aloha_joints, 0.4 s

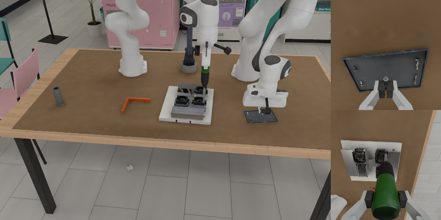R joints 17 19 34 102 -12 62 -35, 487 107 296, -1 1 -100, 100 0 -1, 37. L joints -61 29 46 145 -57 25 -142, 485 397 44, 0 0 -100, 3 -100 0, 2. Camera 1746 107 939, -80 -12 -59, -13 99 -3
[-1.066, 0.511, 0.807, 2.527, -0.990, 0.439, -2.487, 0.03, 0.303, 0.336, 0.588, 1.782, -0.204, 1.082, -0.611, 0.46]

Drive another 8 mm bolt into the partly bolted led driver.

[-1.172, 0.477, 0.913, 2.563, -0.786, 0.427, -2.440, 0.06, 0.305, 0.339, 0.586, 1.789, -0.209, 1.071, -0.607, 0.00]
